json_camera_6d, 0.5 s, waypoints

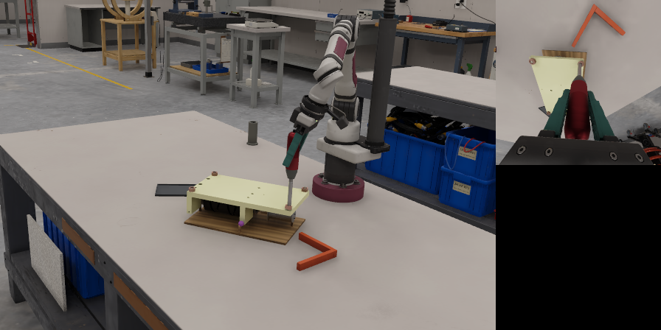R 110 -14 1505, -35 83 43, -42 28 -87, 33. Camera 699, 4 -95 -32
{"arm": {"position": [0.110, -0.014, 1.505], "rotation": [0.841, 0.480, -0.250, -0.416, 0.279, -0.865], "gripper": 0.033}}

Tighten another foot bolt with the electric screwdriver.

{"arm": {"position": [0.109, -0.022, 1.504], "rotation": [0.841, 0.479, -0.253, -0.418, 0.276, -0.865], "gripper": 0.000}}
